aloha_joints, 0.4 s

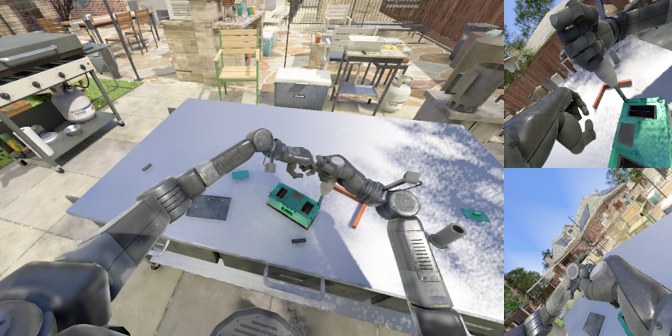R joints 25 20 -13 96 109 -53 15, 484 -51 239, -27 96 6, 95 26 16, 0, tips 37 65 102, 19 35 72, 6 33 72, -9 28 69, -21 28 68. L joints 62 15 -55 67 90 -54 -45, 575 -53 107, 7 -33 -94, -25 91 -34, 1, tips 18 -35 106, 19 -59 108, 7 -43 74, -10 -40 66, -22 -39 60. Torso joints 266. Base. Head 14 42. Camera 104 19 598, 68 17 -71, 23 -97 -2
[1.080, 0.259, -0.966, 1.168, 1.562, -0.937, -0.789, 0.01, 0.018, -0.035, 0.106, 0.019, -0.059, 0.108, 0.007, -0.043, 0.074, -0.010, -0.040, 0.066, -0.022, -0.039, 0.060, 0.433, 0.349, -0.228, 1.672, 1.895, -0.925, 0.269, 0.00, 0.037, 0.065, 0.102, 0.019, 0.035, 0.072, 0.006, 0.033, 0.072, -0.009, 0.028, 0.069, -0.021, 0.028, 0.068, 0.266, 0.000, 0.000, 0.000, 0.236, 0.729]

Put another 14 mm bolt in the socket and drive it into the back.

[1.081, 0.258, -0.965, 1.167, 1.563, -0.938, -0.790, 0.01, 0.018, -0.035, 0.106, 0.019, -0.059, 0.108, 0.007, -0.043, 0.073, -0.010, -0.040, 0.066, -0.021, -0.039, 0.060, 0.426, 0.334, -0.221, 1.653, 1.912, -0.935, 0.241, 0.00, 0.034, 0.074, 0.097, 0.021, 0.044, 0.052, 0.005, 0.043, 0.056, -0.011, 0.040, 0.051, -0.022, 0.040, 0.046, 0.266, 0.000, 0.000, 0.000, 0.236, 0.729]
